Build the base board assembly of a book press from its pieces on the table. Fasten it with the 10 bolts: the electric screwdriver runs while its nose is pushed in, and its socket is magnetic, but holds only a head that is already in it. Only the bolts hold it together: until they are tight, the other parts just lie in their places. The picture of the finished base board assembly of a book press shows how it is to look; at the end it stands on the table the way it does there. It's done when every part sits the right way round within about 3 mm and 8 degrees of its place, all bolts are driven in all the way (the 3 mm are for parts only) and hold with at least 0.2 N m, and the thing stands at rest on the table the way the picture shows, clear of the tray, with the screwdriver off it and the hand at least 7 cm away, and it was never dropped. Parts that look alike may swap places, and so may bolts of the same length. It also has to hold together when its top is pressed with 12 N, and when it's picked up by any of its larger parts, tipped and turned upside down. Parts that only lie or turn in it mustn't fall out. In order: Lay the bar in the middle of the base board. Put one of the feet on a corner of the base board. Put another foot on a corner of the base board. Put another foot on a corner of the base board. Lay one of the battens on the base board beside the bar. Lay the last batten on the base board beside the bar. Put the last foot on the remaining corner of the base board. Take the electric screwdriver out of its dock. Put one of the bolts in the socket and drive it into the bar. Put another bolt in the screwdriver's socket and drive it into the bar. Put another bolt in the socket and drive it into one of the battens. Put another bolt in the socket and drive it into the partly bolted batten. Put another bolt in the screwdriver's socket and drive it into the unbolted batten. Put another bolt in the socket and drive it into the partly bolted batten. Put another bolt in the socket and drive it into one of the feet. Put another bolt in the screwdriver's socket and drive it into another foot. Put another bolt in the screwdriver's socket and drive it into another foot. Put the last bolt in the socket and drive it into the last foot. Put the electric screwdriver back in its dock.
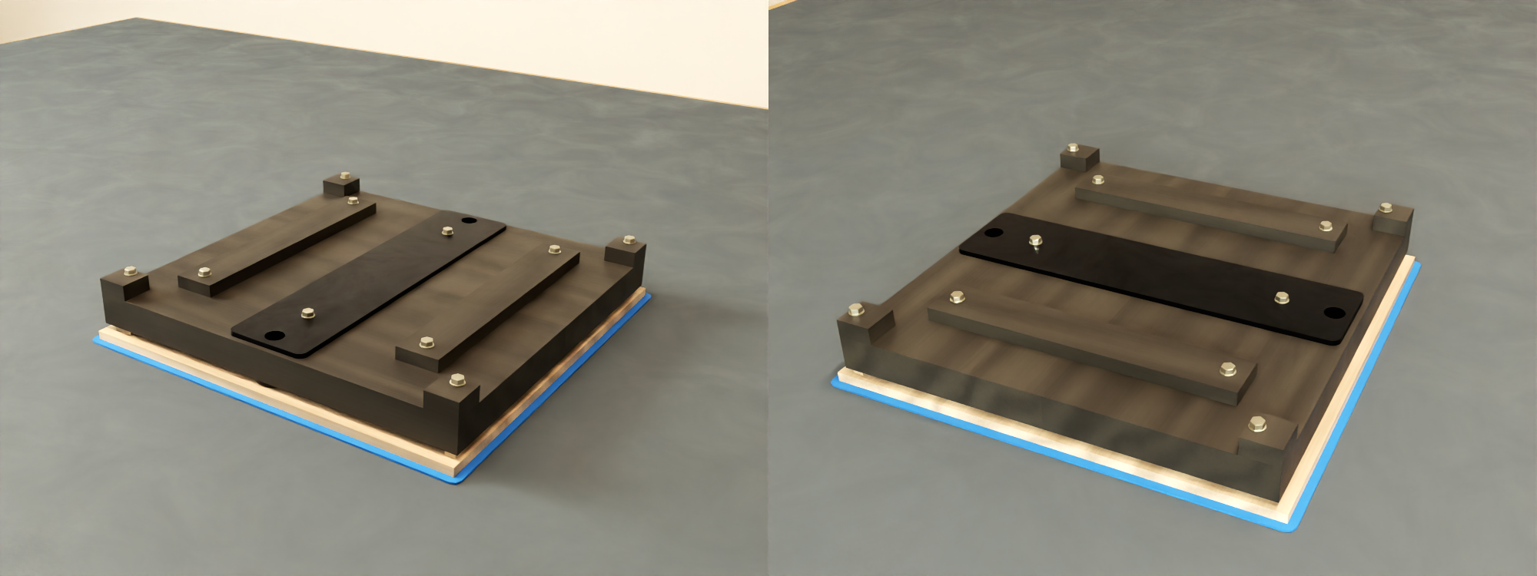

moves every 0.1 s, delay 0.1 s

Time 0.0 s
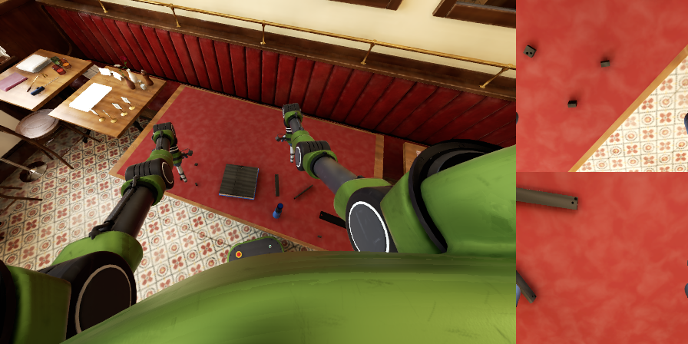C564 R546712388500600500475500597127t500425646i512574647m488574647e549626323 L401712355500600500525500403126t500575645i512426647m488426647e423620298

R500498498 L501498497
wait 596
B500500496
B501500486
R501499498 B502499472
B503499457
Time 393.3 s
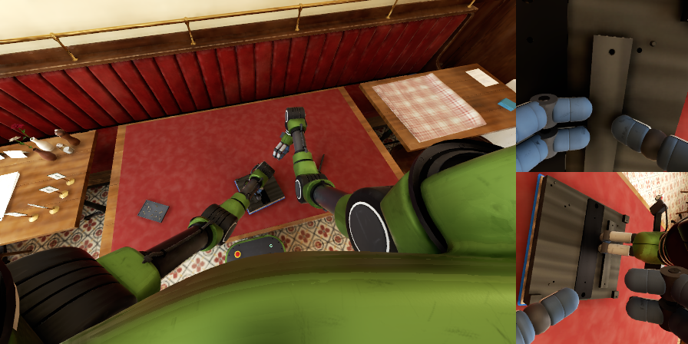C564 R529696362461569439451428451032t500475630i512524630m488524631e551644301 L495737329501600500410501456014t500515629i512485631m488485631e471644269

Lt500492495i500506497m500506497
L499495498i500507497m500507497
Lt500491495
hold
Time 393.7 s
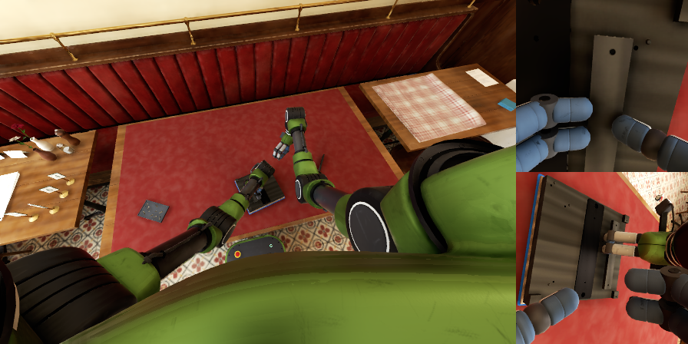C564 R529696362461569439451428451032t500475630i512524630m488524631e551644301 L495735329501600500410501456013t500516629i512485630m488485630e471645267

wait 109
L498500498
L495502496
L491503494499500500500
L489504493
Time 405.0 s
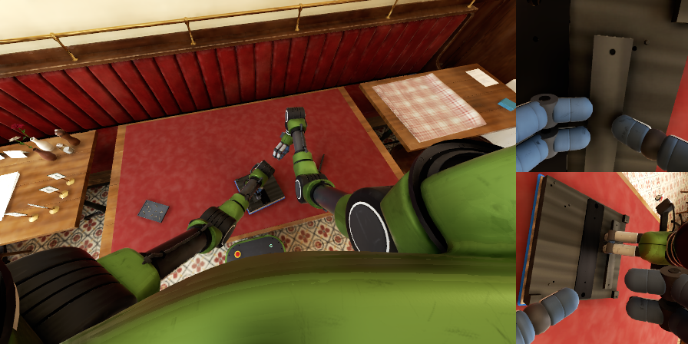C564 R529696362461569439451428451032t500475630i512524630m488524631e551644301 L495735329501600500410501456013t500516629i512485630m488485631e470645267

L488504493
L491504494
L495503496
L498502498
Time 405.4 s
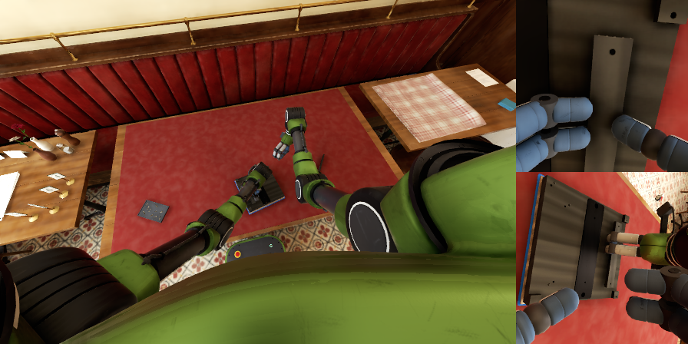C564 R529696362461569439451428451032t500475630i512524630m488524631e551644301 L492736327501600499410500456013t500516629i512485630m488485631e469646265

L499502499
hold
L499502499t500494497i500505498m500505498
Lt500499499i500501499m500501499
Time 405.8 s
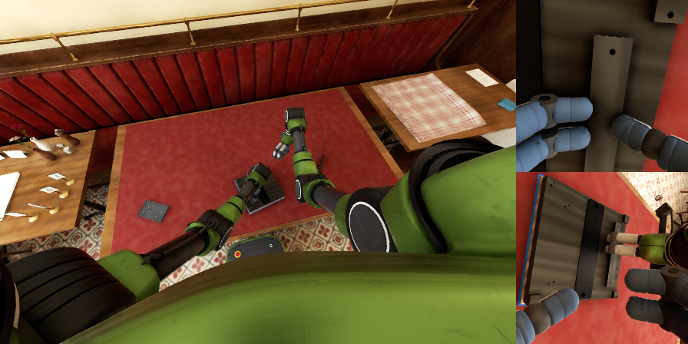C564 R529696362461569439451428451032t500475630i512524630m488524631e551644301 L491737326501600499410500456013t500516629i512485630m488485631e468646265

L499501499t500499500i500501500m500501500
Lt500499500
hold
hold
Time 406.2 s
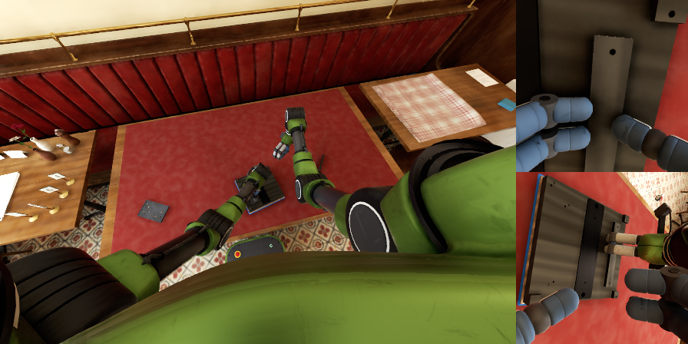C564 R529696362461569439451428451032t500475630i512524630m488524631e551644301 L491738327501600499410500456014t500516629i512485631m488485631e469646266

L500500499
hold
hold
hold
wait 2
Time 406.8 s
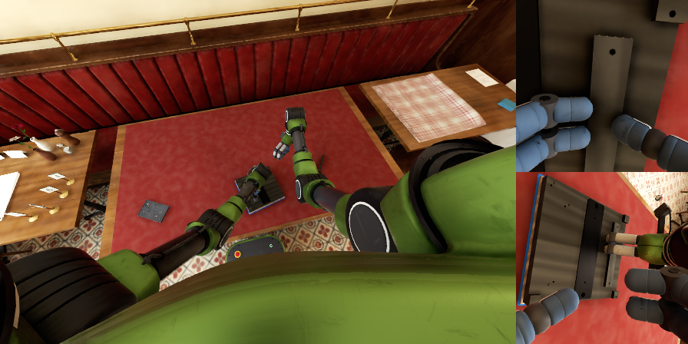C564 R529696362461569439451428451032t500475630i512524630m488524631e551644301 L491738327501600499410500456014t500516629i512485631m488485631e469646266

Lt500499499
hold
hold
Li500501499m500501499
hold
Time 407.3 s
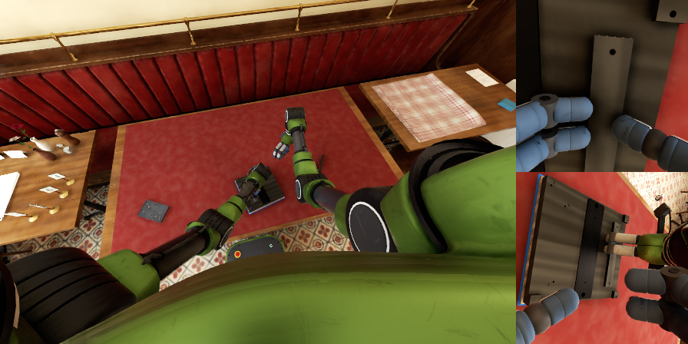C564 R529696362461569439451428451032t500475630i512524630m488524631e551644301 L491738327501600499410500456014t500516629i512485631m488485631e469646266

hold
hold
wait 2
Lt500498500
hold
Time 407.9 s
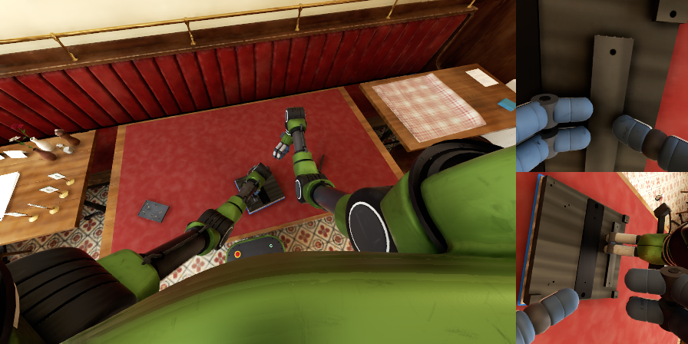C564 R529696362461569439451428451032t500475630i512524630m488524631e551644301 L491738327501600499410500456014t500516629i512485630m488485630e469646266

hold
hold
Lt500498499
hold
hold
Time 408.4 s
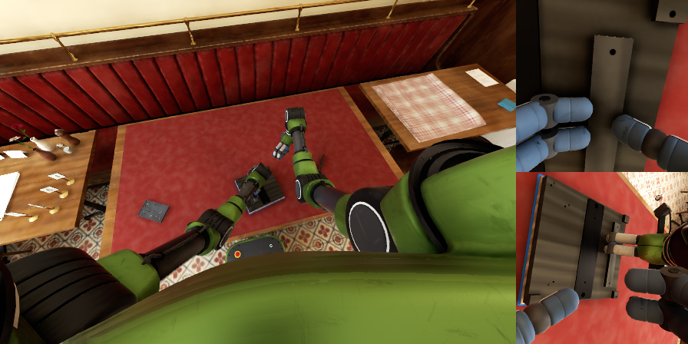C564 R529696362461569439451428451032t500475630i512524630m488524631e551644301 L491738327501600499410500456014t500516629i512485630m488485630e469646266

L499500499500500500500
Lt500497499
hold
hold
hold
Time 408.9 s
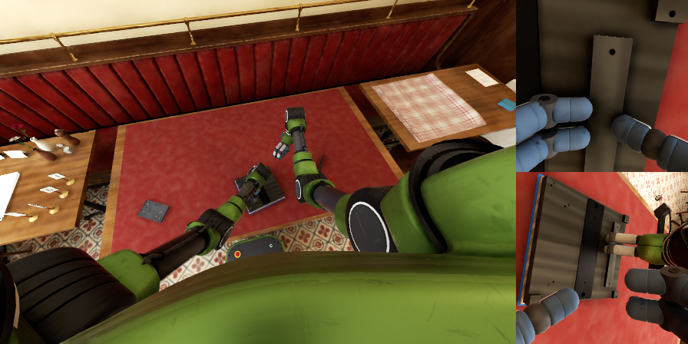C564 R529696362461569439451428451032t500475630i512524630m488524631e551644301 L491738327501600499410500456014t500515629i512484631m488484631e469646266

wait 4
Li500502499m500502499
hold
hold
hold
Li500503500m500503500
hold
hold
Li500503499m500503499
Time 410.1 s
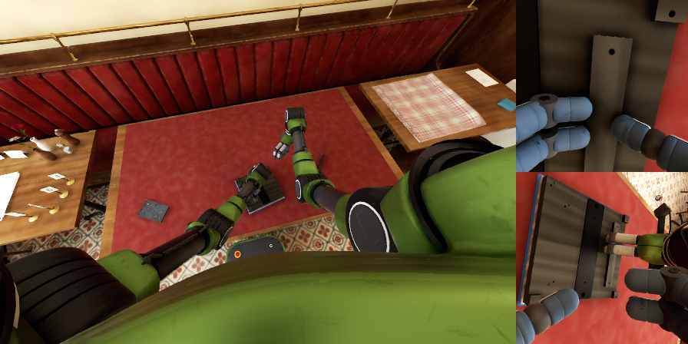C564 R529696362461569439451428451032t500475630i512524630m488524631e551644301 L491738327501600499410500456013t500515629i512485631m488485631e469646266

Lt500498499
Li500502498
Lm500502498
hold
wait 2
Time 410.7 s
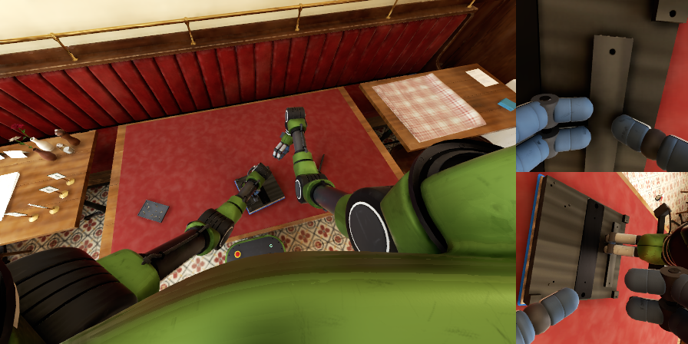C564 R529696362461569439451428451032t500475630i512524630m488524631e551644301 L491738327501600499410500456013t500515629i512485630m488485631e469646266

hold
L500499499
hold
hold
hold
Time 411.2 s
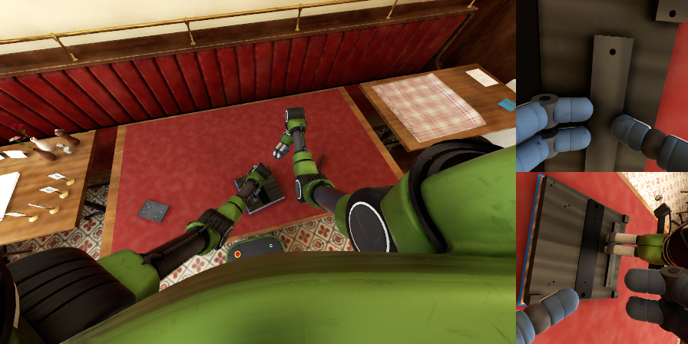C564 R529696362461569439451428451032t500475630i512524630m488524631e551644301 L491738327501600499410500456013t500515629i512485630m488485630e469646266

hold
hold
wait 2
Lt500497498
L499499499t500499499i500501500m500500499
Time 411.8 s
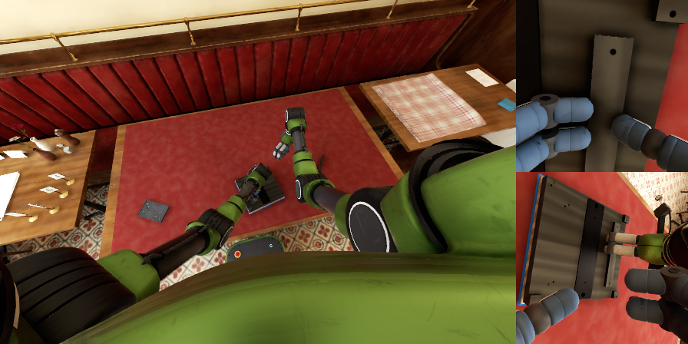C564 R529696362461569439451428451032t500475630i512524630m488524631e551644301 L491738327501600499410500456013t500516629i512485630m488485630e469646266

Lt500504499i500495500m500495500
L499498499t500505499i500494500m500494500
Lt500506499i500494500m500494500
Lt500504500m500497500
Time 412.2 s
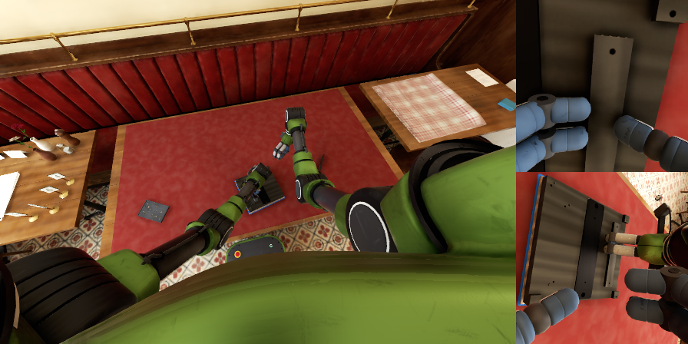C564 R529696362461569439451428451032t500475630i512524630m488524631e551644301 L491738327501600499410500456019t500518628i512482630m488482630e469646266

Lt500502501
hold
hold
Lt500500501
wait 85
L499494499
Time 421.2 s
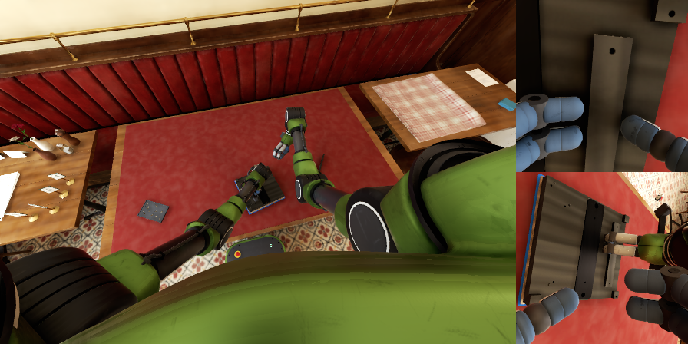C564 R529696362461569439451428451032t500475630i512524630m488524631e551644301 L491737327501600499410500456026t500522630i512479630m488479630e469646266

L500486499
L500480499
L500477499
L499482498
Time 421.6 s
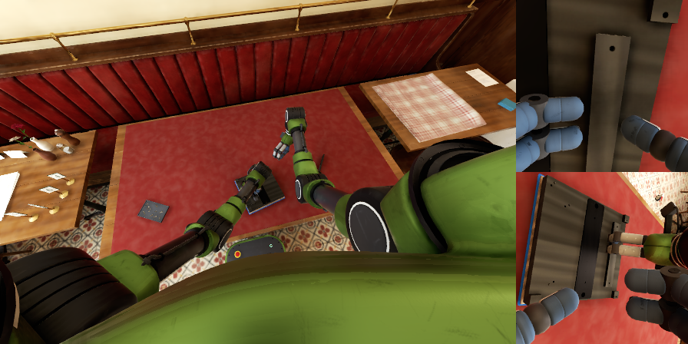C564 R529696362461569439451428451032t500475630i512524630m488524631e551644301 L491734327501600499410500456026t500522630i512479630m488479630e468647264

L499488499
L499494499
hold
hold
